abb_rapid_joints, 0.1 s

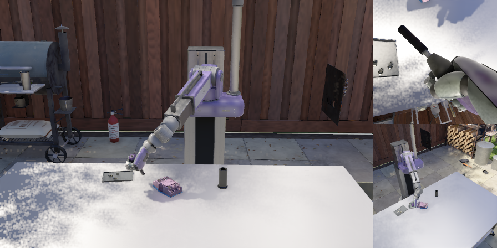R joints 19 79 148 -48 -56 -59, 651 -378 129, -17 -96 -21, 58 8 -81, 0, tips 37 65 102, 19 31 76, 6 29 74, -8 25 70, -21 27 71. Torso joints 655. Base. Camera 2134 -53 877, -94 -3 -35, -3 100 0
MoveAbsJ [18.8,78.6,147.9,-47.7,-56.4,-59.3], vmax, fine, tool0;
g_MoveTo 0.0;
Set_thumb [36.6,65.3,101.8];
Set_index [19.0,31.1,76.0];
Set_middle [5.7,28.9,73.9];
Set_ring [-8.1,25.4,70.4];
Set_little [-20.7,26.7,70.8];
Set_torso [655.0];
Set_base [0.0,0.0,0.0];

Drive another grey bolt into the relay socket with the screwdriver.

MoveAbsJ [22.4,77.2,172.9,-47.7,-57.8,-73.6], vmax, fine, tool0;
Set_thumb [33.4,73.2,97.0];
Set_index [19.8,29.7,52.4];
Set_middle [5.4,28.3,68.9];
Set_ring [-9.2,27.4,51.4];
Set_little [-17.4,26.8,50.9];
Set_base [-0.1,-0.2,0.0];
